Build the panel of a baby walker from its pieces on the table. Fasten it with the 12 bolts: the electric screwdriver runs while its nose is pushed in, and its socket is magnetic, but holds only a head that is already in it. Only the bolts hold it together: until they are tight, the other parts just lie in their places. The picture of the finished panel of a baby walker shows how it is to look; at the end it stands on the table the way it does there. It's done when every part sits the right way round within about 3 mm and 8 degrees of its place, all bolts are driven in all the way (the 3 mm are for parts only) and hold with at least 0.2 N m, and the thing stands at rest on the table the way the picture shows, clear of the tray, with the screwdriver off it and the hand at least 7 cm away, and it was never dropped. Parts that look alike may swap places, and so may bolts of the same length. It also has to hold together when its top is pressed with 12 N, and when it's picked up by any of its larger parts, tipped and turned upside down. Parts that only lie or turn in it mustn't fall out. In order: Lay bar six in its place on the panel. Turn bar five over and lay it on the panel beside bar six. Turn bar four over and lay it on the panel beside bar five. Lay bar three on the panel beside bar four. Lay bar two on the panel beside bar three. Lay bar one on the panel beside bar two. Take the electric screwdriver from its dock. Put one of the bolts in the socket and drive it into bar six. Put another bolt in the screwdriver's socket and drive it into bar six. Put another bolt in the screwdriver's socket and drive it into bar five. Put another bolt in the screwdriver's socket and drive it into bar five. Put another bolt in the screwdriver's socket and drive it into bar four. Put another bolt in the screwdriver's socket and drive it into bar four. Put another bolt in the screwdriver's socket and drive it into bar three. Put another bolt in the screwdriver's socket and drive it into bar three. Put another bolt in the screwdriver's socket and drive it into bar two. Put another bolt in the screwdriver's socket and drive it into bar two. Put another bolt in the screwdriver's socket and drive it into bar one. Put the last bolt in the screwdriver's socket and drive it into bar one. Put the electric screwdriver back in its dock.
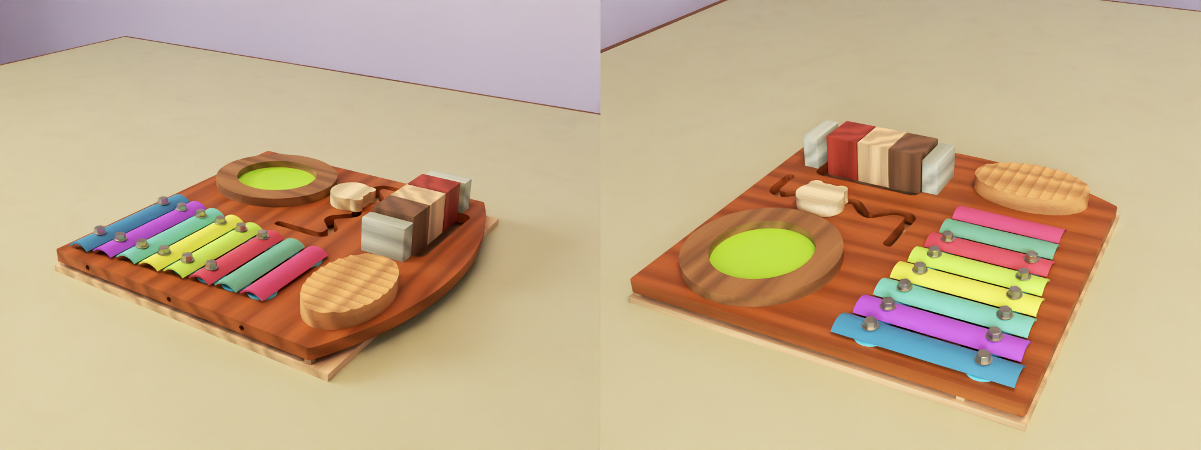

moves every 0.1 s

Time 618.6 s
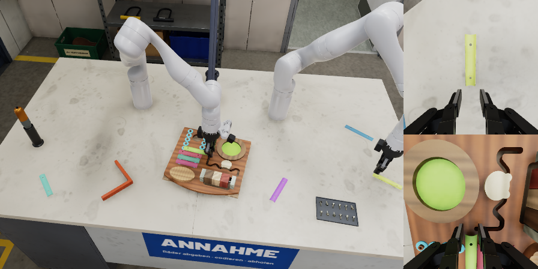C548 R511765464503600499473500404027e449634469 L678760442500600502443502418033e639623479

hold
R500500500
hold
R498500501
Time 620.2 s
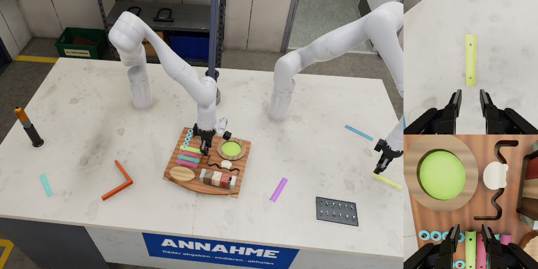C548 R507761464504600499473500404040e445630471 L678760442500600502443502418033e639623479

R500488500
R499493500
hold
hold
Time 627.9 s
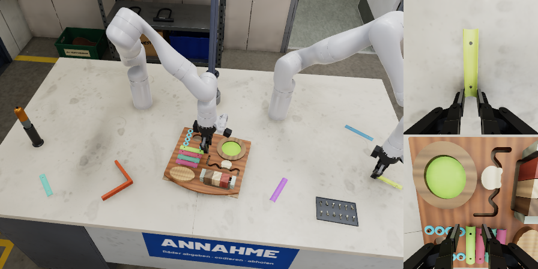C548 R507758464503600499473500404040e443629473 L679769442500600502443502418021e643629475

hold
L501496500500500500496
L500490500
L501483500
L500479500
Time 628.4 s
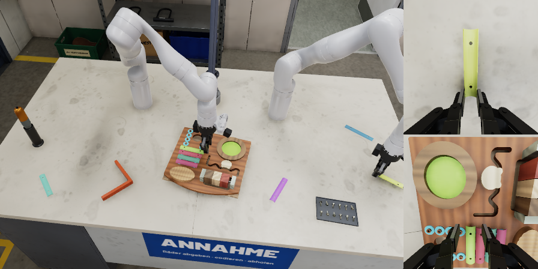C548 R507758464503600499473500404040e443629473 L679766442500600502443502418021e641627477

L500481500
L500485500
L500493500
hold
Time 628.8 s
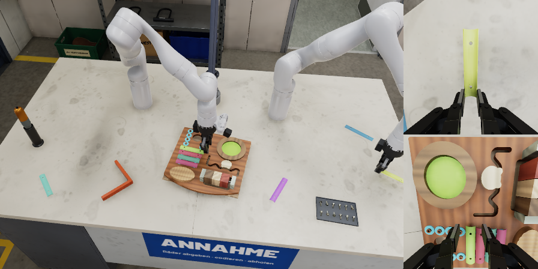C548 R507758464503600499473500404040e443629473 L679760442500600502443502418021e639624479

hold
L500500500
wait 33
R500499500500500500493e497501498
R500494500 L500495500
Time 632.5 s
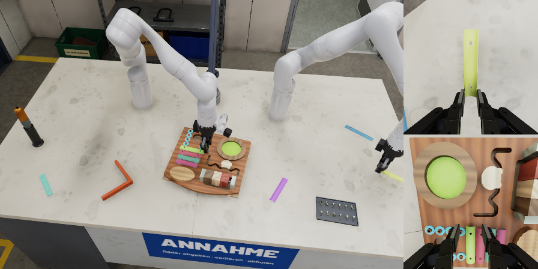C548 R507757465504600499473500404038e443629473 L679759442500600502443502418021e639624479

R500488500 L499488500
R504478500500499498500 L490481501501501503500
R508472502501498495500 L476480502503501508500
R515477503501495491500 L463481504504501513500
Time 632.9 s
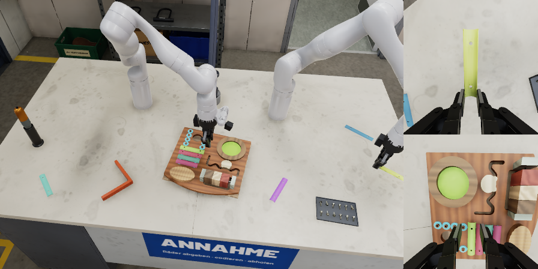C548 R509748465509600500475502403033e439625475 L673752442493600504442500419021e637621481

R523489505502492487500 L455483505505502516500
R527497506502490485500 L451486506506502518500
R528499506502491484500 L451487506507502518500e508505499
R529499508502491483500 L451488507507503519500
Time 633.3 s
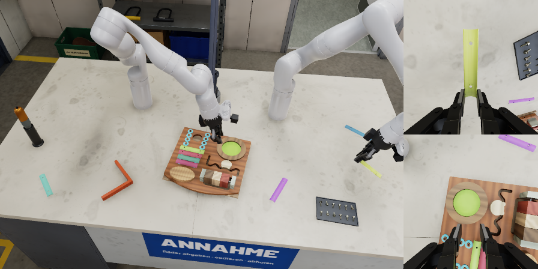C548 R520746468529596505490508401033e432628472 L652746444470594513440492420021e637620482

R528499507501492482500 L452488508506503519500
R527498506500493481500 L453487508506502518500
R526498506499493481500 L453486508506502518500
R526498506498494481500 L454486508506503519500
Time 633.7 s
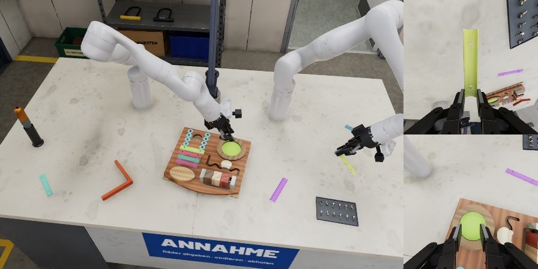C548 R532745470552585508503508400033e424635465 L633740447448582522440483422021e640623481

R526499506498495482500 L455487509506504519500
R524499504497497482500e490520486 L459487508506503518500
R521499503497498483500 L462487508506503516500
R519499504497498484500 L466488507505503515500
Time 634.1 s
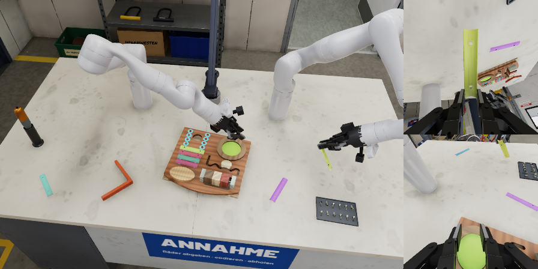C548 R541745472569572508508503400033e421643460 L618735450433568530442476422021e643627477

R516498503496499485500 L469490507504503514500
R514499503496500487500 L473491506504502513500
R513498501496501488500e521493504 L475491506504502512500
R512498500495502488500e521498501 L476491505504502511500
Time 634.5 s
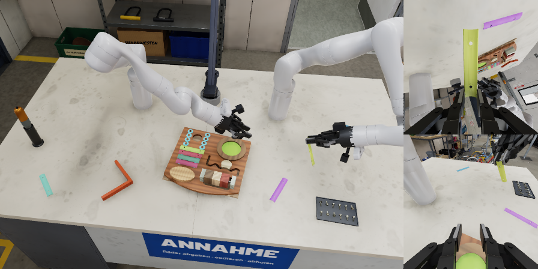C548 R548744473583556504509495400033e427641460 L604731453422550537444469423021e645631474

R510499497494503488500 L477491505503503511500
R510499497494503488500e519509494 L476490506503503513500
R510499496494504488500e517516490 L476489507504503514500
R509499496493505488500e516523487 L475489507504503514500
